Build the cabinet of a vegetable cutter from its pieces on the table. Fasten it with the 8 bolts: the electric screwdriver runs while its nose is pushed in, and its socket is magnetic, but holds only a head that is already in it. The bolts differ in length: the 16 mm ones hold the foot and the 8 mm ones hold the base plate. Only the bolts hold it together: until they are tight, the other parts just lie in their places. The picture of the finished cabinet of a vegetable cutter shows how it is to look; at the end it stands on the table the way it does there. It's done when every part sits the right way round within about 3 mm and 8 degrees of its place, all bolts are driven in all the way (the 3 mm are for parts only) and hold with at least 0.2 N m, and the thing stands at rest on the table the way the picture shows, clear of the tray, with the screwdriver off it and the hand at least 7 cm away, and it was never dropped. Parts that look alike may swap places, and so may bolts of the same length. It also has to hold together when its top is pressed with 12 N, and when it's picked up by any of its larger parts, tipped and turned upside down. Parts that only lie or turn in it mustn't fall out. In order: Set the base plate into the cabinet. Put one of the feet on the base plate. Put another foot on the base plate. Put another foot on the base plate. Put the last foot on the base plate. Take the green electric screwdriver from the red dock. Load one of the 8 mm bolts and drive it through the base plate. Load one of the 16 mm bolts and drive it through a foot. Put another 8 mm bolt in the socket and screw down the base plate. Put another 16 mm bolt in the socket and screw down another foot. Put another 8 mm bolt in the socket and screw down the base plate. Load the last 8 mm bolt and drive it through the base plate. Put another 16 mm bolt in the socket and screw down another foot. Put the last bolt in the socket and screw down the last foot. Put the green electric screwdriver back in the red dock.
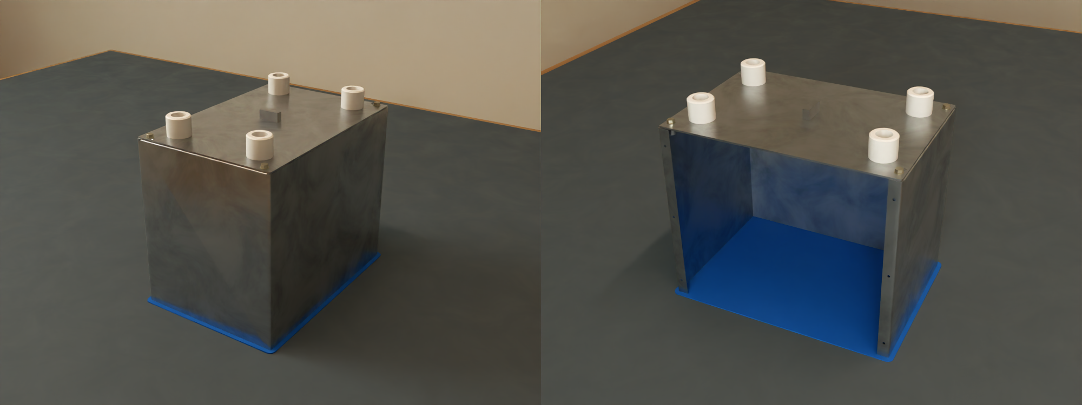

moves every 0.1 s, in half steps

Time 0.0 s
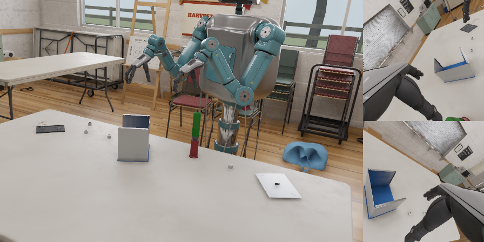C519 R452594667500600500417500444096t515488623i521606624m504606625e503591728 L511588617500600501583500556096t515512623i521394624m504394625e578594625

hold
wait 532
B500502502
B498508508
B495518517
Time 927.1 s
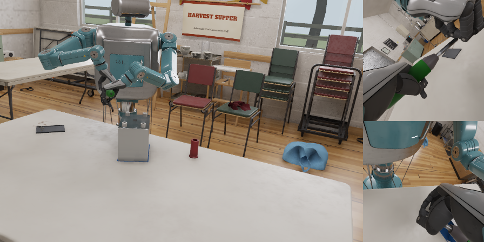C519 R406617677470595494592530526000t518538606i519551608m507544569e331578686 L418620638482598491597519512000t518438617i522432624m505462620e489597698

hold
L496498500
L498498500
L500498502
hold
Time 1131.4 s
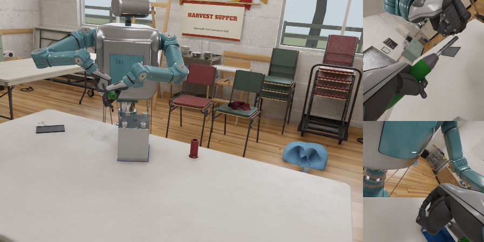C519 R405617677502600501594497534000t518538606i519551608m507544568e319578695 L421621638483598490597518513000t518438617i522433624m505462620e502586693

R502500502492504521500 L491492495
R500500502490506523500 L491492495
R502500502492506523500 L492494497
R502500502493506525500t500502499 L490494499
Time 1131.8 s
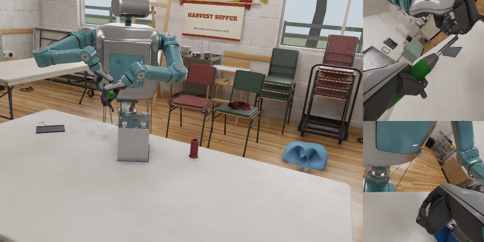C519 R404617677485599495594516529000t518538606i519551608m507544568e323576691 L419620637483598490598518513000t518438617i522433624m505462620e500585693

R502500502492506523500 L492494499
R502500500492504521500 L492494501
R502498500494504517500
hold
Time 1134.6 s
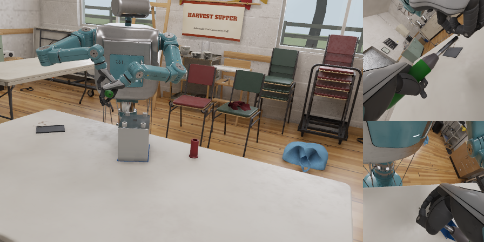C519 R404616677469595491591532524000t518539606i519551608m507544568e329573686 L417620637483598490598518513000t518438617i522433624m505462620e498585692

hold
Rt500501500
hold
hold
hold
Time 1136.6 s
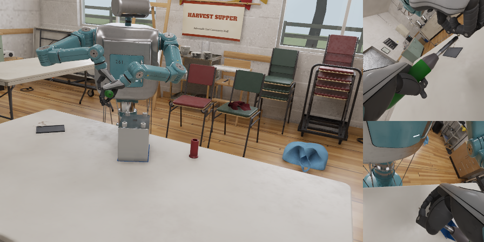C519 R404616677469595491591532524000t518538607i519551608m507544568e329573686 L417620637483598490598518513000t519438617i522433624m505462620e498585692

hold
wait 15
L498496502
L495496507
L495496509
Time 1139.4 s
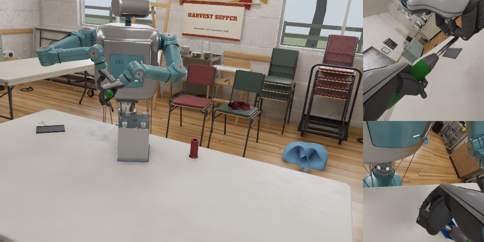C519 R404616677469595491591532524000t517538606i519551608m507544568e329573686 L416620638483598490598518513000t519438617i522433624m505462620e499586692

L498498500
L498500500
L500500502
hold
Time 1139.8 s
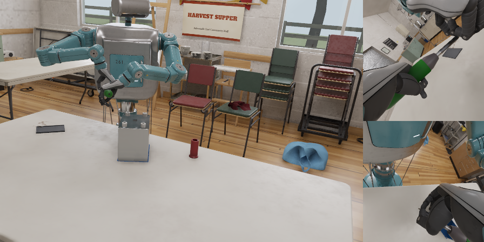C519 R404616677469595491591532524000t517538606i519551608m507544568e329573686 L416620638483598490598518513000t519438617i522433624m505462620e499586693

hold
Ri501498498 L500496502t504484490
Li498518494
L498496502
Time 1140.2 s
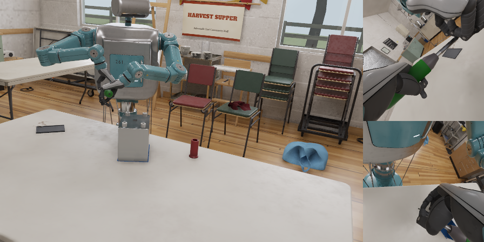C519 R404616677469595491591532524000t517538606i520551608m507544568e329573686 L416620639483598490598518513000t518438617i522433624m505462620e499586693

hold
Ri500498499
L498498502
Li499517494
L500500502
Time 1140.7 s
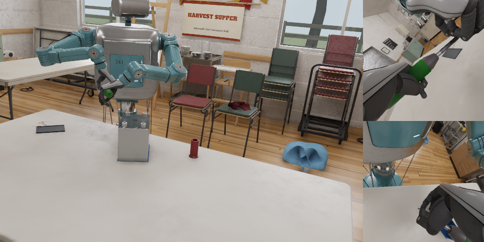C519 R404616677469595491591532524000t517538606i519551608m507544568e329573686 L416620639483598490598518513000t518438617i521432624m505462620e499586693

hold
L500498502
Ri500498498 L500496502
L500496500
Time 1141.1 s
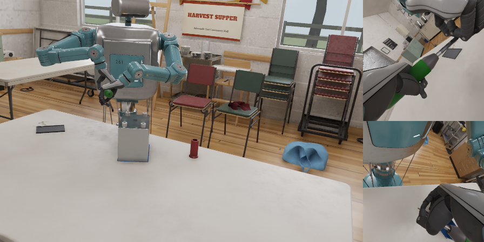C519 R404616677469595491591532524000t518538606i519551608m507544568e329573686 L416620639483598490597518513000t518438617i521432624m505462620e499586693

L502496496
L503496494
L503494492
Rt501502500 L503494490
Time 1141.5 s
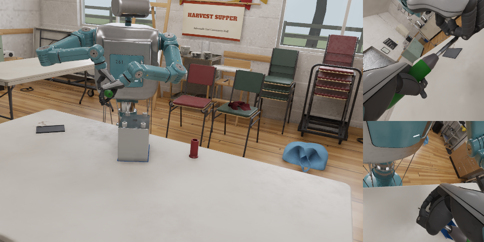C519 R404616677469595491591532524000t517538606i519551608m507544568e329573686 L416620638483598490598518513000t518438617i521432624m505462620e499586692

L505494489
hold
L502496498
hold
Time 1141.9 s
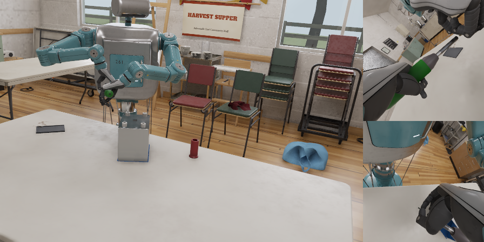C519 R404616677469595491591532524000t518539606i519551608m507544568e329573686 L417620636483598490598518513000t518438617i521432624m505462620e498585692

R500502500
hold
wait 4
Rt500501499
hold
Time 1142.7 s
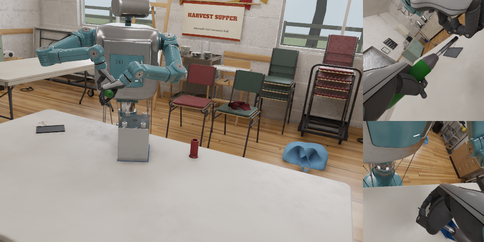C519 R404617677469595491591532524000t518539606i519551608m507544568e329573686 L417619636483598490598518513000t518438617i521432624m505462620e498585692

hold
hold
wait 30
Rt499502500
hold
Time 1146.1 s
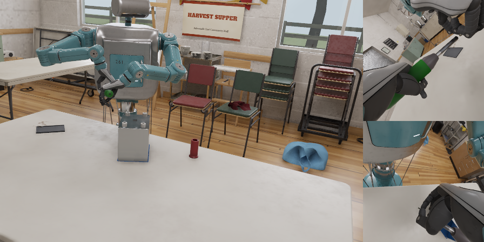C519 R404617677469595491591532524000t518538606i519551608m507544568e329573686 L417619636483598490598518513000t518438617i521432624m505462620e498585692

hold
R500498500
Rt500501499
hold
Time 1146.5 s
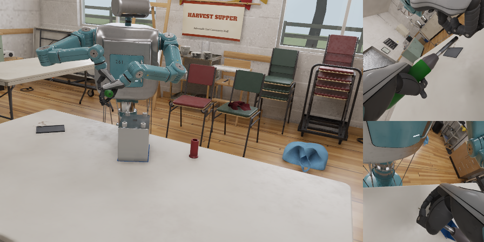C519 R404616677469595491591532524000t517539606i519552608m507544568e329573686 L417619636483598490598518513000t518438617i521432624m505462620e498585692

Lt504484490
hold
Lm501505497
hold
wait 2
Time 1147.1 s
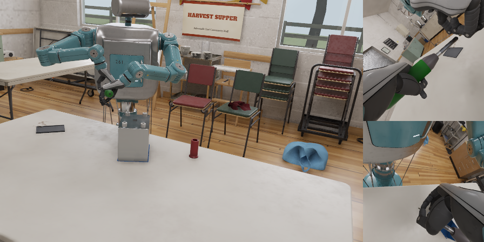C519 R404616677469595491591532524000t517538606i519551608m507544568e329573686 L417619636483598490598518513000t518438617i521432624m505462620e498585692

Lm500504498
hold
hold
hold
Lm501505497
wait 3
Lm500504498
hold
hold
Lm501505497
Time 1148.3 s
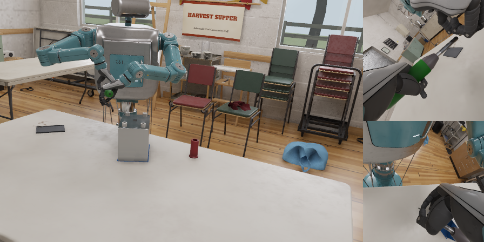C519 R404616677469595491591532524000t517538606i519551608m507544568e329573686 L417619636483598490598518513000t518438617i521432624m505462620e498585692

hold
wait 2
Rt501502500 Lm500504498
hold
hold
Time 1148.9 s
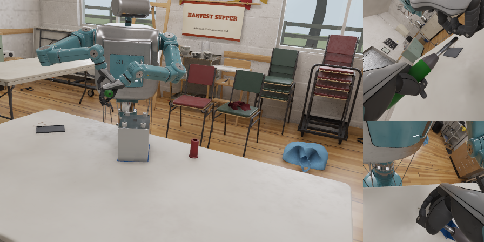C519 R404616677469595491591532524000t518539606i519551608m507544568e329573686 L417619636483598490598518513000t518438617i521432624m505462620e498585692

Rt500501499 Lm501505496
Lm501506496
Lm501505497
Lm500503498
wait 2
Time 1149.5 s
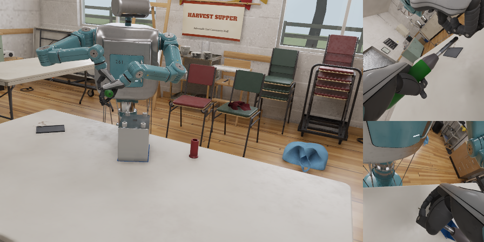C519 R404616677469595491591532524000t518538606i519551608m507544568e329573686 L417619636483598490598518513000t518438617i521432624m505462619e498585692

Lt505484490m500504498
hold
hold
Lm501505497
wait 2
Lm500503498
Lm500503499
hold
Lm500504498
Lm501505497
Lm501506496
Lm501505497
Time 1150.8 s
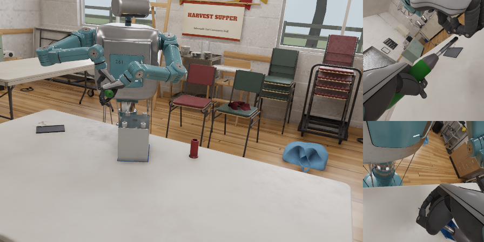C519 R404616677469595491591532524000t518538606i519551608m507544568e329573686 L417619636483598490598518513000t518438617i521432624m505462620e498585692

Lm500504498
Lm500503499
hold
Lm501505497
hold
hold
Lm500504498
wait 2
Lm501505496
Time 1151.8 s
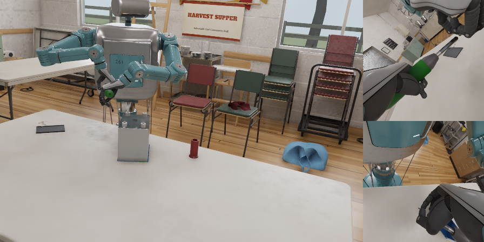C519 R404616677469595491591532524000t518538606i519551608m507544568e329573686 L417619636483598490598518513000t518438617i521432624m505462620e498585692

hold
hold
Lm500503499
Lm500502500
hold
Lm500505497
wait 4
Li500517494
hold
hold
